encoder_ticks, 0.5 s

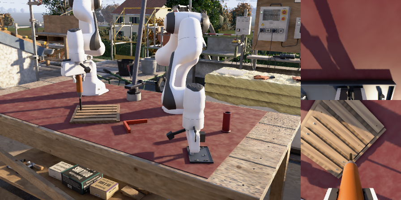R joints 17 -3 20 144 5 38 -46, 430 -74 966, 0 5 -100, 98 -18 -1, 34. L joints -38 38 2 116 -3 26 -91, 541 702 776, 0 0 -100, -85 -53 0, 9. Camera 1625 1195 1341, -80 -52 -28, -55 84 1
2247,2010,2275,3681,2107,2479,1520,34,1619,2480,2073,3368,2012,2348,1010,9

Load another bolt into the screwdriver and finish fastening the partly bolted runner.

2247,2015,2275,3689,2109,2460,1518,25,1619,2480,2073,3368,2012,2348,1010,9
